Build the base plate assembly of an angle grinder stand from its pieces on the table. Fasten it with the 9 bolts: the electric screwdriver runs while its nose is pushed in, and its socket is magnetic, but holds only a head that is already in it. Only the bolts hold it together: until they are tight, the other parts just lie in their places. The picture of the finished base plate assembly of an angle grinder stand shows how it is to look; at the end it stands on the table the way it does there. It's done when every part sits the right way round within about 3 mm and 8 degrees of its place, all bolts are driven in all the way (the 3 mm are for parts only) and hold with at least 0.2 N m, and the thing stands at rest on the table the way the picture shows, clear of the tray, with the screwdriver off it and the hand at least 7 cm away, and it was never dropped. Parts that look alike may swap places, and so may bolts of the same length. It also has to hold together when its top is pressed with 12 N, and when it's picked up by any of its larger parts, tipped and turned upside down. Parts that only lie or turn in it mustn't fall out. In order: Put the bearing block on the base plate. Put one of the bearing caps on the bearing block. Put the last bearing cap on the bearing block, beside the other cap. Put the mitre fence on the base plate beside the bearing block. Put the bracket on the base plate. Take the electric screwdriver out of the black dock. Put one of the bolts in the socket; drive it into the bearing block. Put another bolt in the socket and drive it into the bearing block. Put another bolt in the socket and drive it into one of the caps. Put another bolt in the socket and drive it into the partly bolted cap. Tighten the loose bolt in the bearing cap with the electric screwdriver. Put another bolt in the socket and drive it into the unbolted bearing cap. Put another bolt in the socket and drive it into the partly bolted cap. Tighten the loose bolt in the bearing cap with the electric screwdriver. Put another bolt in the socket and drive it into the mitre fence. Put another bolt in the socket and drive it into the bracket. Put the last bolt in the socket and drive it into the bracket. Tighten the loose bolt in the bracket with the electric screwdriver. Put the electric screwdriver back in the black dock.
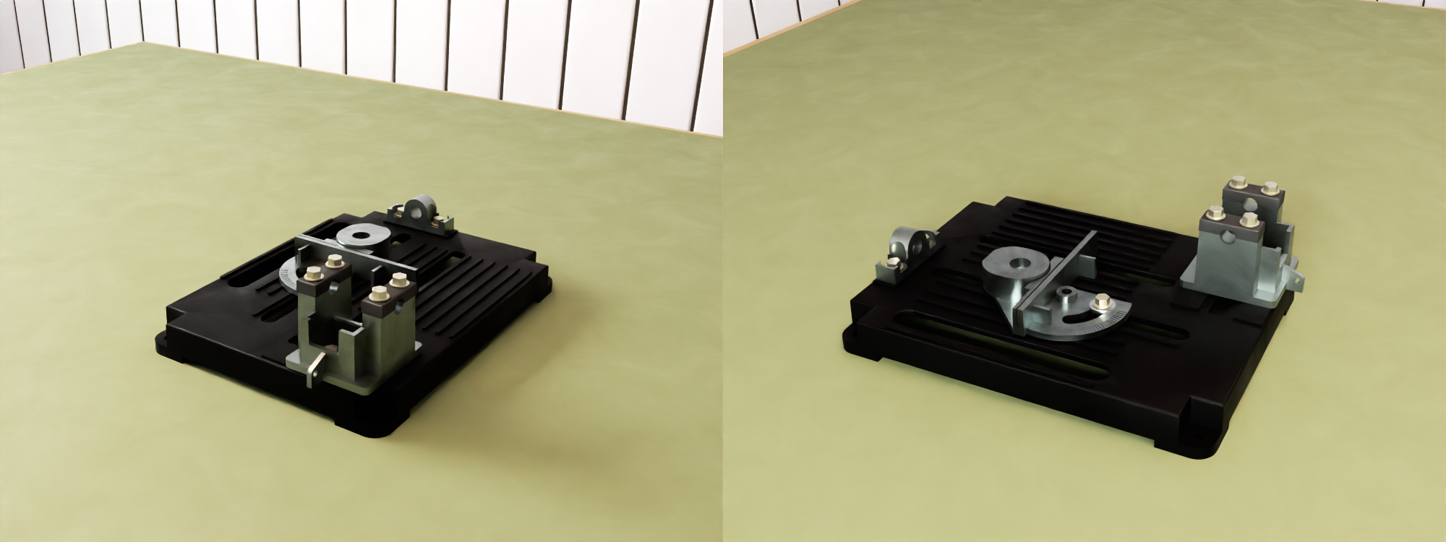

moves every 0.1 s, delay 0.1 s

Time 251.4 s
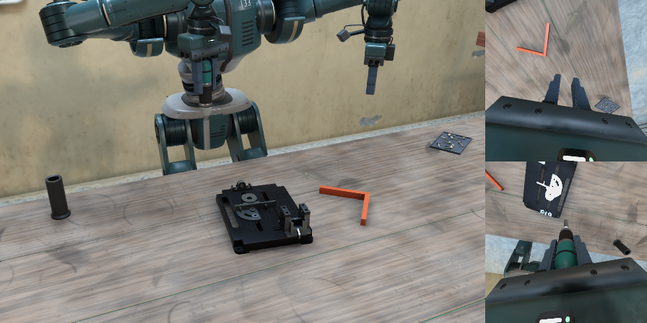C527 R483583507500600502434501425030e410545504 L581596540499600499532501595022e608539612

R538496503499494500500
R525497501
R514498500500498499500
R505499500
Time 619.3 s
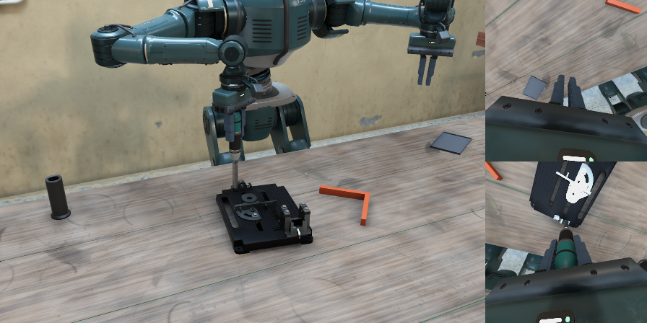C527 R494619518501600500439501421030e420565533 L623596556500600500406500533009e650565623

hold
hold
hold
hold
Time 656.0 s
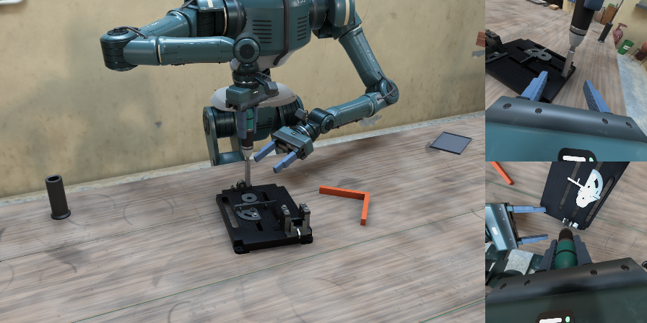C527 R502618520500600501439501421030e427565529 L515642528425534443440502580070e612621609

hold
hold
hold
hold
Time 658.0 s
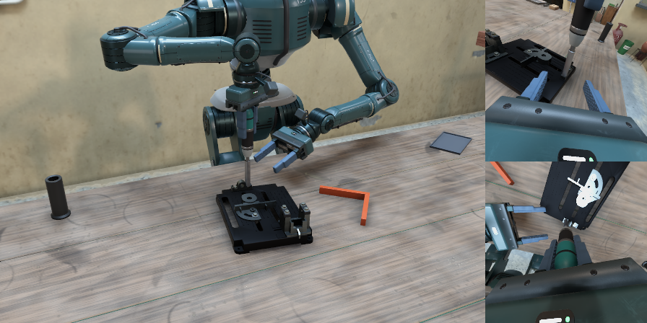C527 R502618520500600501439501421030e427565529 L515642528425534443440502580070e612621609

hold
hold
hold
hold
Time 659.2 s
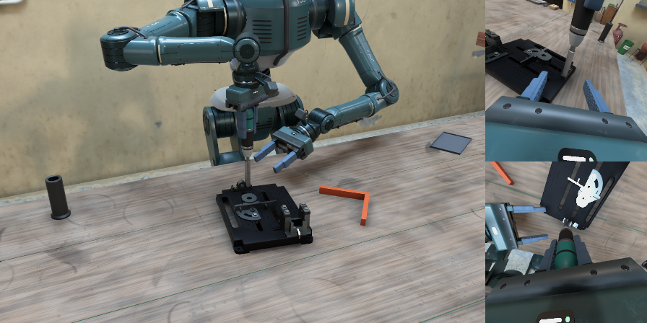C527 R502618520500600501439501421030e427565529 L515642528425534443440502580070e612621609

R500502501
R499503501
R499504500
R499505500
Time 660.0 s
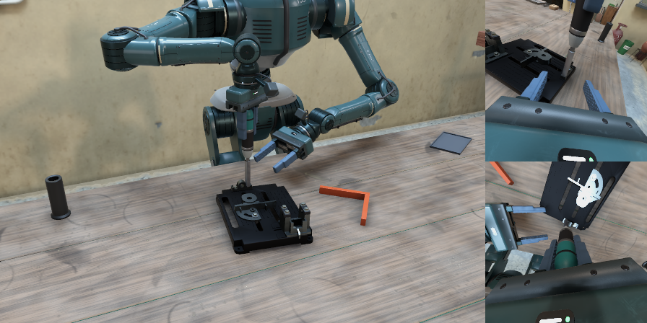C527 R502618520500600501439501421030e427566529 L515642528425534443440502580070e612621609

R500505500
hold
hold
R499504500
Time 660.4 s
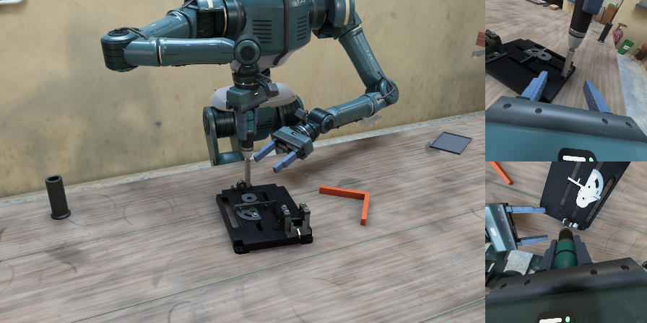C527 R502619520500600501439501421030e427566528 L515642528425534443440502580070e612621609

hold
hold
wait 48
R499503500
R499501501
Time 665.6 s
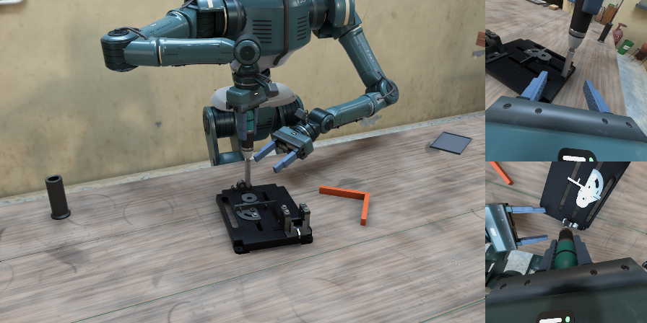C527 R502619520500600501439501421030e427566528 L515642528425534443440502580070e612621609

R499497501
R498492500
R493486499501499501500
R486480498500498501500
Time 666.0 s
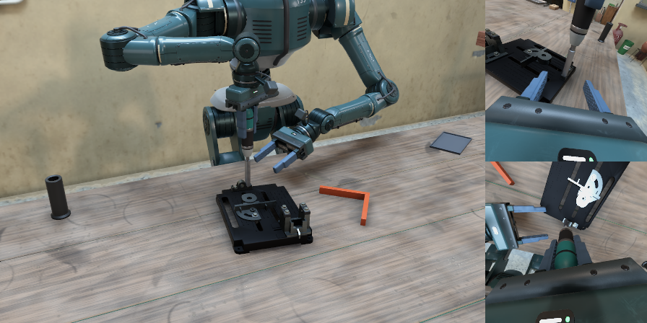C527 R502617520501600501439501421030e427565529 L515642528425534443440502580070e612621609

R473481496499497502500
R462483493500495502500
R456485492500495500500
R452487491500495500500
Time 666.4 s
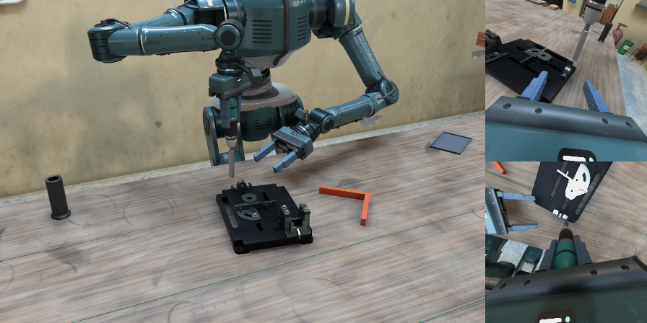C527 R487608518500600501444501417030e415562538 L515642528425534443440502580070e612621609

R449489491500495500500
R448489490500496500500
R447489490500497501500
R447488489500496501500
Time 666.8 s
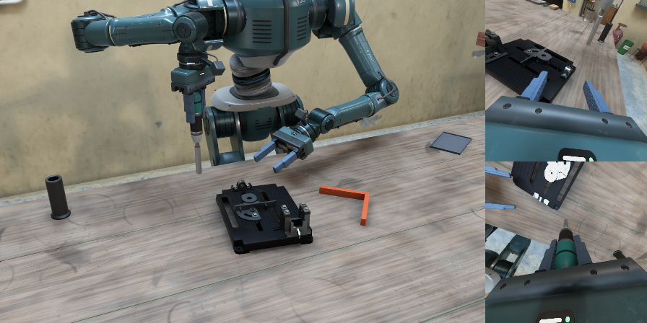C527 R465604514500600501449501414030e402559554 L515642528425534443440502580070e612621609

R448490490500496500500
R449491492500497500500
R450492492500497501500
R450491491500496501500
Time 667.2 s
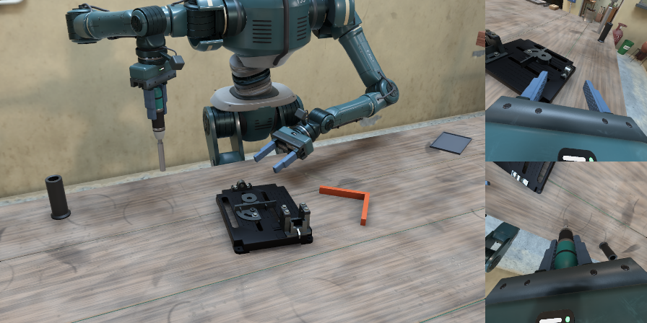C527 R446600511500600502453501412030e396558564 L515642528425534443440502580070e612621609

R451491490500496500500e493501520
R450491490500496500500 Le502497497
R450491491500496500500e496502513
R450492491499496501500
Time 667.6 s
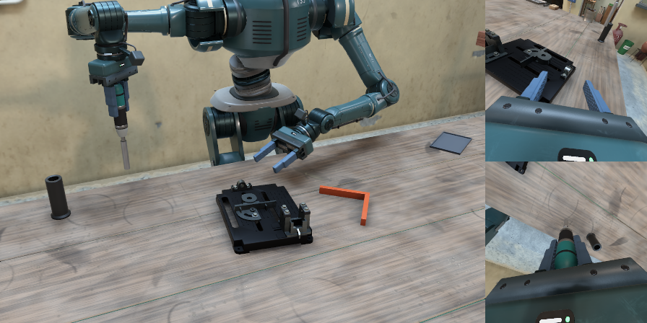C527 R422596506500600502459502409030e393557574 L515642528425534443440502580070e612621608

R449495490499496501500
R448495489500496501500
R449497490500496500500
R452498491500496500500
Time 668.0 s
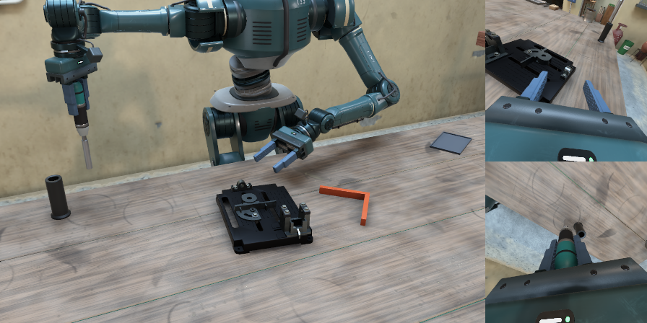C527 R400595503500600502464502407030e393557575 L515642528425534443440502580070e612621608

R457498492500496501500
R465499493500496501500
R478500495
R488500497
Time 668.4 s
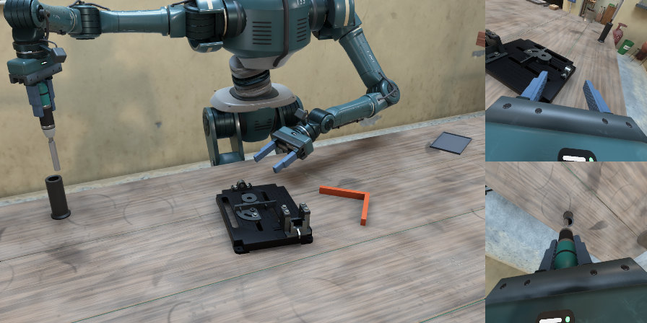C527 R385595500500600502469502405030e393557573 L515642528425534443440502580070e612621608

R495500499 L500500500
hold
hold
hold
hold
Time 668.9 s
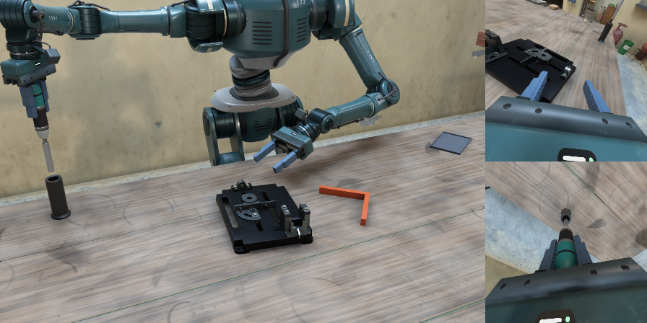C527 R384595500499600502469501405030e393557573 L515642528425534443440502580070e612621608

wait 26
R500501500
R500506499
R500512499
R500518500
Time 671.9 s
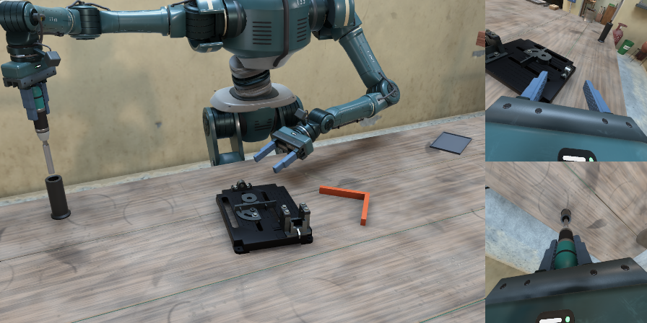C527 R384598500499600502469501405030e393557573 L515642528425534443440502580070e612621608

R500523500
R500527501
R500529501
R500529501
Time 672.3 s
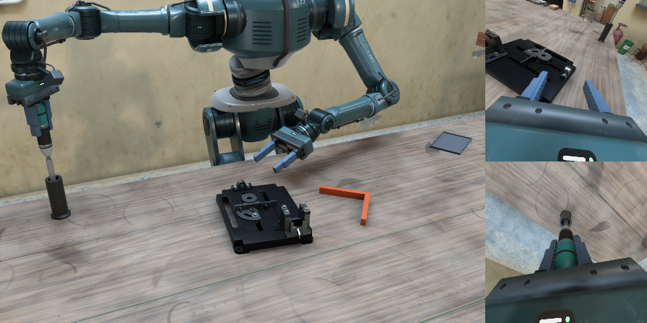C527 R384608500499600502469501405030e393557574 L515642528425534443440502580070e612621608

R500528500
R500525500
R501520499
R501515499
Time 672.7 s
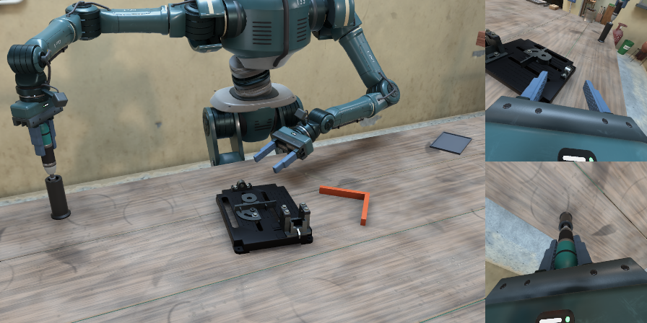C527 R384619500499600502469501405030e393557574 L515642528425534443440502580070e612621608

R500511500
R500507501
R500505500
R500504500
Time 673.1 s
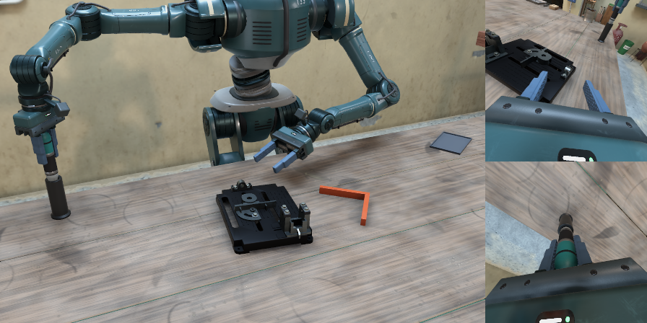C527 R384624500500600502469502405030e393557573 L515642528425534443440502580070e612621608

hold
R499502500
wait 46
R499502500499499500515
R499502500499499500514
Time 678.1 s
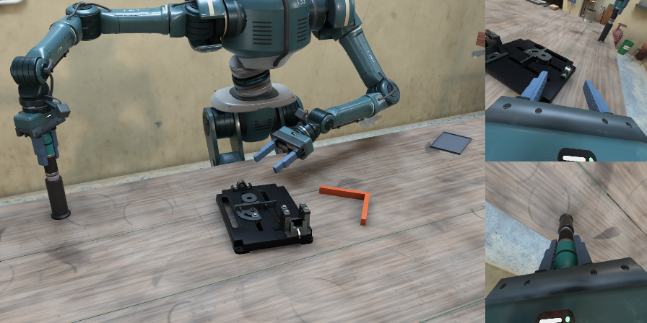C527 R384625500500600502469501405030e393557573 L515642528425534443440502580070e612621608

R499502500500500500500
hold
hold
R500496500 L504497501
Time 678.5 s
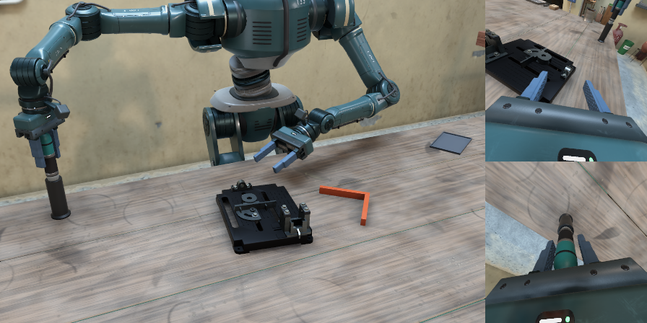C527 R384625500500600501470501405044e393557573 L515642528425534443440502580070e612621608

R501491500 L509494503500501499500
R501482500 L519488506500501496500
R501475500 L528484508500502492500
R500468500 L537481510501503488500
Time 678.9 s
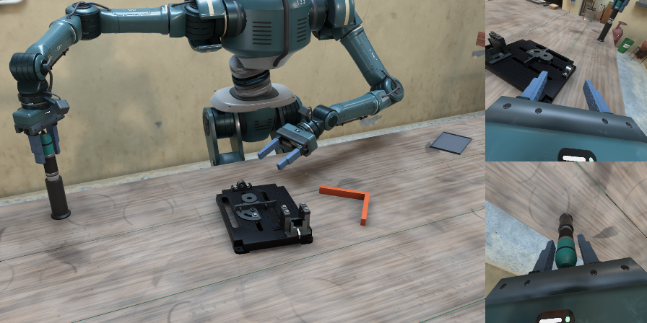C527 R384620500500600501469501405044e393557574 L520638530426537444441505581070e620617609

R499463500e500503501 L543480511501505484500e540459497
R499464500 L546480512501506482500
R501469499 L546480513501507481500
R501479500 L546480513502507482500
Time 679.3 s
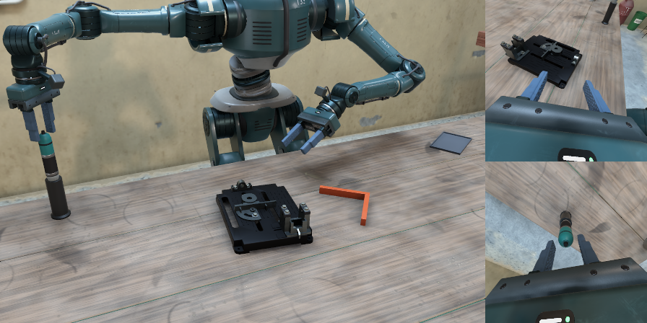C527 R384605500500600501469501405044e393557574 L538630534433554449449517584070e635599609

R500486500 L547481512502508482500
R500493500 L547481512502508483500
L547481512503508483500
L548482512503509484500
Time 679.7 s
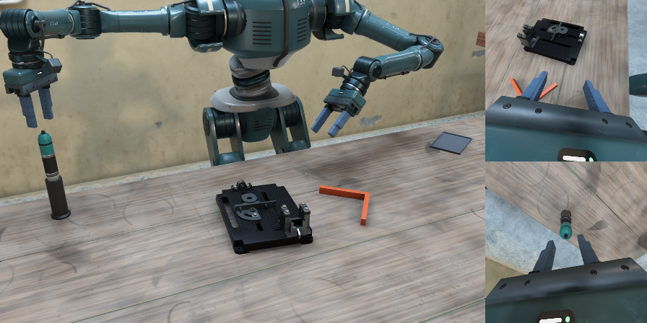C527 R384600500500600501469501405044e393557574 L558621539444571457464526590070e645582615

L548483512503510484500e512469516
L549482512504510484500
L550481512505510484500
L549480512505510484500
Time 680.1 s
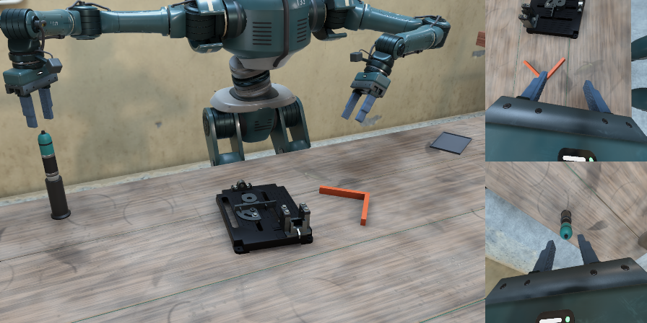C527 R384600500500600501469501405044e393558573 L578614545457584468483528595070e649571622

L547481512505511484500
L548480512506512484500
L549481512507512484500
L550481513508513483500
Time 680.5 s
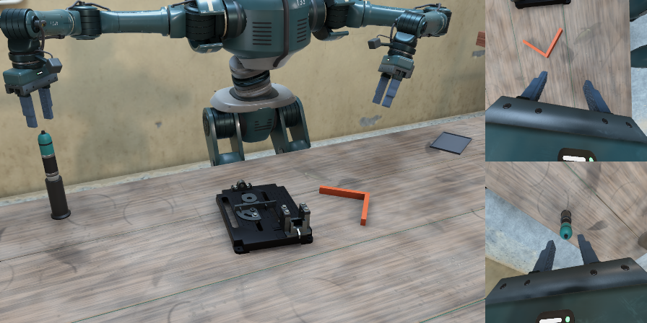C527 R384600500500600501469501405044e393558573 L597605550473594480504522597070e651565626

L549482512509515483500
L544483511510514484500e500486496
Re500499500 L537486510509512487500
L526490507506508491500
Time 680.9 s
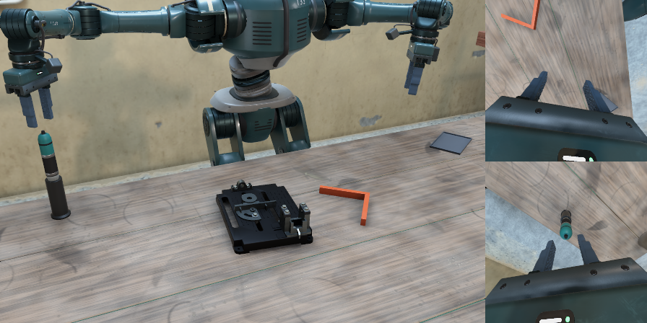C527 R384600500500600501469501405044e393557574 L614599555491599494525509597070e651561626

L515495504503504495500
L507496500501502498500
hold
hold
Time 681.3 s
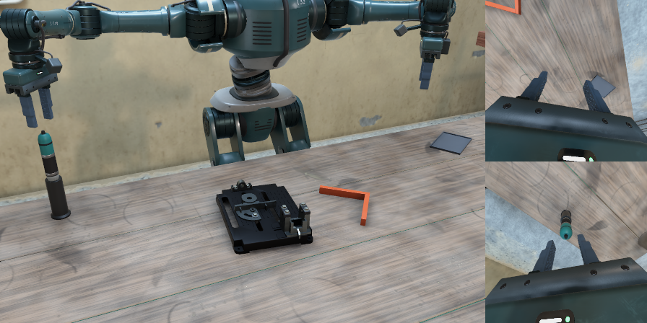C527 R384600500500600501469501405044e393557574 L622596557499600500533501594070e651559625

hold
hold
hold
hold
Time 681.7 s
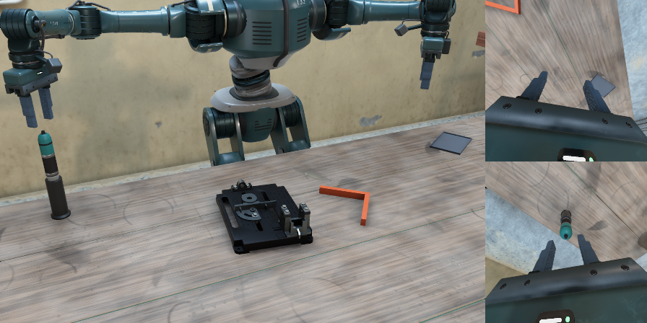C527 R384600500500600501469501405044e393557574 L622596556499600500533501594070e651559625

hold
hold
hold
hold
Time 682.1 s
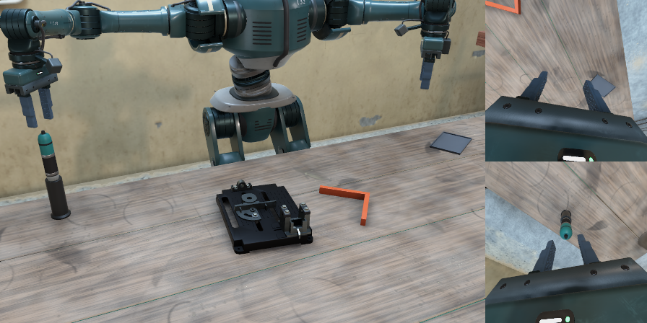C527 R384600500500600501469501405044e393557574 L622596556499600500533501594070e651559625

done
